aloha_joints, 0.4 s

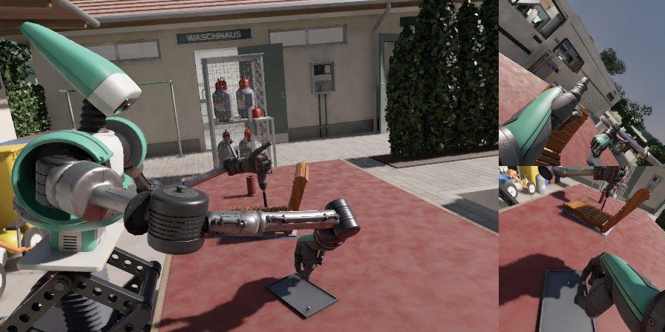R joints 89 42 -91 60 128 -80 -70, 544 -208 26, -31 2 -95, 6 100 0, 0, tips 18 36 106, 19 58 108, 6 44 74, -10 40 66, -21 39 59. L joints 18 36 4 101 123 -50 10, 542 203 223, -1 -100 5, -99 0 -17, 0, tips 66 -95 79, 22 -36 72, 5 -40 75, -11 -35 73, -28 -42 74. Torso joints 181. Base. Camera 361 -936 481, 11 97 -22, 99 -14 -9
[0.320, 0.632, 0.078, 1.763, 2.143, -0.874, 0.182, 0.00, 0.066, -0.095, 0.079, 0.022, -0.036, 0.072, 0.005, -0.040, 0.075, -0.011, -0.035, 0.073, -0.028, -0.042, 0.074, 1.560, 0.729, -1.593, 1.048, 2.240, -1.399, -1.226, 0.00, 0.018, 0.036, 0.106, 0.019, 0.058, 0.108, 0.006, 0.044, 0.074, -0.010, 0.040, 0.066, -0.021, 0.039, 0.059, 0.181, 0.000, 0.000, 0.000]

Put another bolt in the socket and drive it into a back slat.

[0.329, 0.623, 0.068, 1.749, 2.147, -0.882, 0.179, 0.00, 0.065, -0.096, 0.079, 0.022, -0.037, 0.067, 0.005, -0.041, 0.072, -0.011, -0.036, 0.069, -0.028, -0.042, 0.072, 1.559, 0.724, -1.593, 1.039, 2.241, -1.403, -1.229, 0.00, 0.018, 0.037, 0.106, 0.019, 0.057, 0.108, 0.006, 0.044, 0.074, -0.010, 0.040, 0.066, -0.021, 0.039, 0.059, 0.180, 0.000, 0.000, 0.000]
